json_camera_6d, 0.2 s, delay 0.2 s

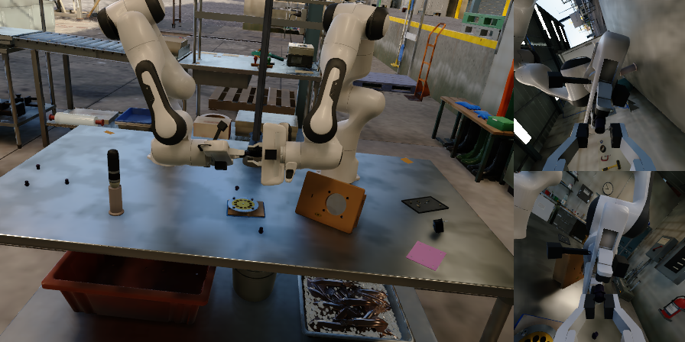R -51 -55 1331, 100 3 -6, -5 -20 -98, 10. L -17 -55 1329, -100 -4 7, -4 100 5, 24. Camera 1460, 9 -91 -40
{"right": {"position": [-0.051, -0.055, 1.331], "rotation": [0.039, -0.980, 0.197, -0.050, -0.199, -0.979], "gripper": 0.010}, "left": {"position": [-0.017, -0.055, 1.329], "rotation": [0.069, -0.044, 0.997, -0.037, 0.998, 0.047], "gripper": 0.024}}

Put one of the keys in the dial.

{"right": {"position": [-0.051, -0.055, 1.331], "rotation": [0.039, -0.980, 0.197, -0.050, -0.199, -0.979], "gripper": 0.000}, "left": {"position": [-0.022, -0.057, 1.330], "rotation": [0.068, -0.045, 0.997, -0.036, 0.998, 0.047], "gripper": 0.024}}
